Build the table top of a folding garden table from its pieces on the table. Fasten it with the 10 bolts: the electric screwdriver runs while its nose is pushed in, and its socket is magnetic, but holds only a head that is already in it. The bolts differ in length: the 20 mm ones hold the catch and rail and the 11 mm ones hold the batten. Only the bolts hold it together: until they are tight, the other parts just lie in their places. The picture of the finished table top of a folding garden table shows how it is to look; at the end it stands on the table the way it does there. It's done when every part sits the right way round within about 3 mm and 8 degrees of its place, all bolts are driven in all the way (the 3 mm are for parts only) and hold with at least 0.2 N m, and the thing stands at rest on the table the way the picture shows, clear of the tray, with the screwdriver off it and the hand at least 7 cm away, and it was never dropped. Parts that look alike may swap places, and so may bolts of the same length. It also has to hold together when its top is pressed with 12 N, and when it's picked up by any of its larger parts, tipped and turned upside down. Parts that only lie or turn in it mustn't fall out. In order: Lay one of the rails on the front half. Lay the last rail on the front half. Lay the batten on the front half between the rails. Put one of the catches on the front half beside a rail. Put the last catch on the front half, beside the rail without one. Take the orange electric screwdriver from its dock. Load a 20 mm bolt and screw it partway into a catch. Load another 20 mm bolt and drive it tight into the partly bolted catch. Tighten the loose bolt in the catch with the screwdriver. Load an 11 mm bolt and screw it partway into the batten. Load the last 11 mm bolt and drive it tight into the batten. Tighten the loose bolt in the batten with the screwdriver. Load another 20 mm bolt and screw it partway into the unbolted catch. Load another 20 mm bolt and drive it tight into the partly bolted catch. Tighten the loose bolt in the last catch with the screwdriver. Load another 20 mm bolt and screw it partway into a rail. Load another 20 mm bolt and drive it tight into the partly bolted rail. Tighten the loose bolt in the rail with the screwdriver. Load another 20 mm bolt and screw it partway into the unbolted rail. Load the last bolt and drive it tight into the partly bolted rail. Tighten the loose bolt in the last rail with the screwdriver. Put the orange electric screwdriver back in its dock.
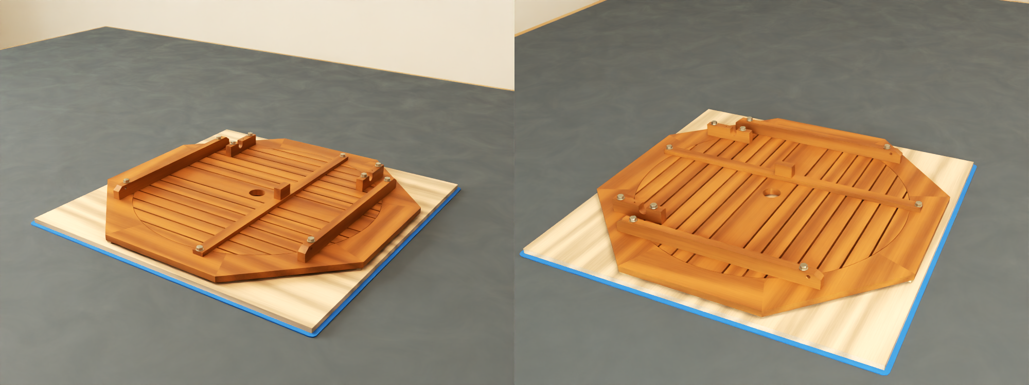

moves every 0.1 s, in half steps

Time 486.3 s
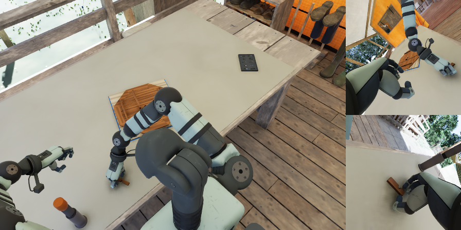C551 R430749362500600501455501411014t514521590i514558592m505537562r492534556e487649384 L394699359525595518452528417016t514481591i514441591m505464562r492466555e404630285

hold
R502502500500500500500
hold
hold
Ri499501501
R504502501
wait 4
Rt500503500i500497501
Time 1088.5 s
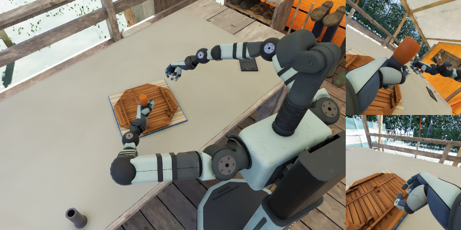C551 R484713476450572451431502572005t514526591i515553592m505536562r492534555e587656454 L469708434585496553553500415000t529447587i517469559m505470558r492472552e454671337

L502506496
hold
hold
Lr500490493
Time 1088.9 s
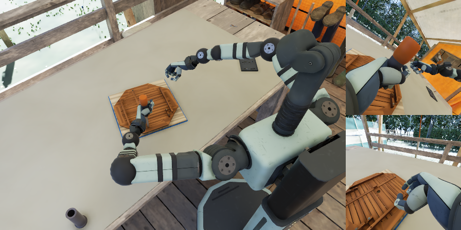C551 R484713477450572451431502572005t514526591i515553592m505536562r492534555e587656454 L469708434585496553553500415000t529447587i517469559m505470558r492472552e454671337

L502506498m499491489
hold
hold
hold
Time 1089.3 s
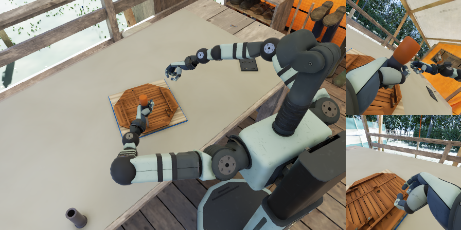C551 R484713477450572451431502572005t514526591i515553592m505536562r492534555e587656454 L469709434585496553553500415000t529447587i517469559m504470558r492472553e454671337

Lr499490492
L502506498m500491489
hold
L501506496
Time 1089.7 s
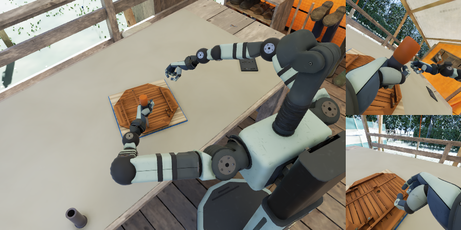C551 R484713477450572451431502572005t514526591i515553592m505536562r492534555e587656454 L469709434585496553553500415000t529447587i517469559m504470558r492472552e454671337

hold
hold
L502506496
Li501493488
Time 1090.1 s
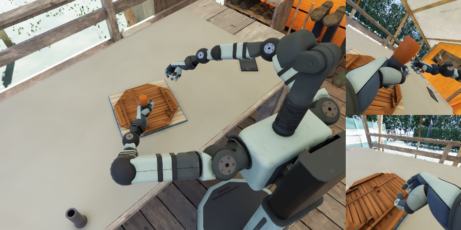C551 R484713476450572451431502572005t514526591i515553592m505536562r492534555e587656454 L469709434584496553553500416000t529447587i517469558m504470557r492472553e454671337

Lm501491490
hold
L502506496
hold
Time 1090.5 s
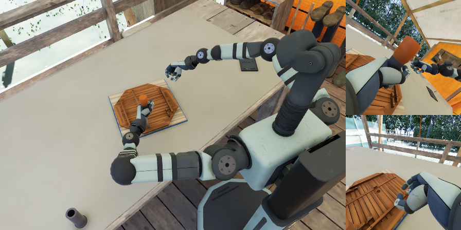C551 R484713477450572451431502572005t514526591i515553592m505536562r492534555e587656454 L469709434585496553553500415000t529447587i517469558m505470557r492472553e454671337

hold
hold
Lr499491491
hold
